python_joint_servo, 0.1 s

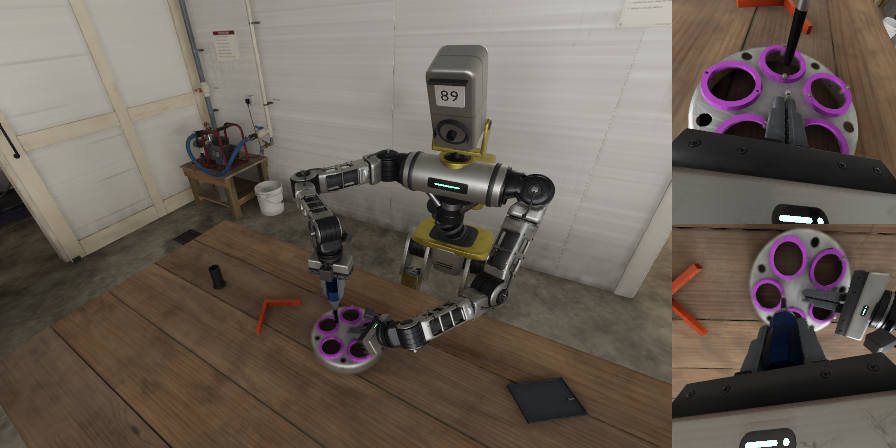R joints 89 39 -86 93 89 -93 39, 481 -175 195, 0 0 -100, -25 97 0, 33. L joints 32 -6 -28 63 65 -71 107, 475 -123 49, -3 -85 -52, -100 4 -1, 2. Torso joints 401. Base. Camera 1021 246 854, -68 -50 -54, -55 83 -7
right.servo_j([1.545, 0.682, -1.509, 1.615, 1.553, -1.616, 0.682])
right.gripper.move(0.033)
left.servo_j([0.566, -0.098, -0.487, 1.100, 1.134, -1.239, 1.876])
left.gripper.move(0.002)
torso.move(0.401)
base.move(0.000, 0.000, 0.000)

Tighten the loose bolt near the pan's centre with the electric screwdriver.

right.servo_j([1.535, 0.687, -1.510, 1.618, 1.546, -1.608, 0.680])
right.gripper.move(0.023)
left.servo_j([0.566, -0.099, -0.490, 1.088, 1.126, -1.234, 1.874])
left.gripper.move(0.000)
